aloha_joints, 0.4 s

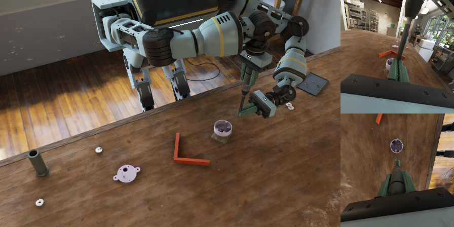R joints 132 -4 -84 70 100 -99 -25, 496 86 1026, 0 0 -100, -98 -18 0, 31. L joints 96 49 -98 92 4 47 -122, 496 92 859, 0 -100 -4, -100 0 0, 3. Torso joints 372. Base. Camera 1136 -537 1727, -62 31 -72, 44 90 1
[1.676, 0.858, -1.706, 1.602, 0.074, 0.814, -2.135, 0.02, 2.308, -0.069, -1.458, 1.223, 1.746, -1.735, -0.434, 0.28, 0.372, 0.000, 0.000, 0.000]

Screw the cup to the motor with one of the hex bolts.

[1.672, 0.857, -1.702, 1.599, 0.080, 0.821, -2.136, 0.13, 2.304, -0.067, -1.462, 1.227, 1.744, -1.732, -0.431, 0.00, 0.372, 0.000, 0.000, 0.000]
